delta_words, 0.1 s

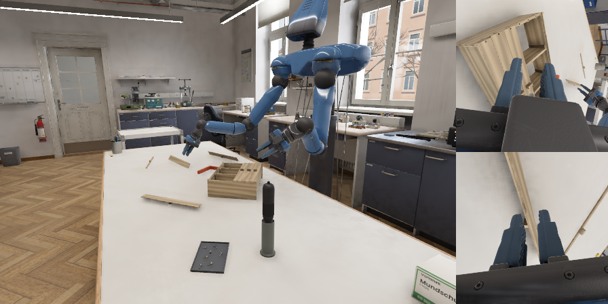R -295 419 1761, -52 85 4, -73 -42 -53, 19. L 145 284 1173, -82 56 12, -43 -75 50, 26. Base. Camera 501, 0 23 97, 100 2 0

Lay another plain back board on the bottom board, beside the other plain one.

R left 5 down 22 tipaway 0 open 1 L right 0 B500500500
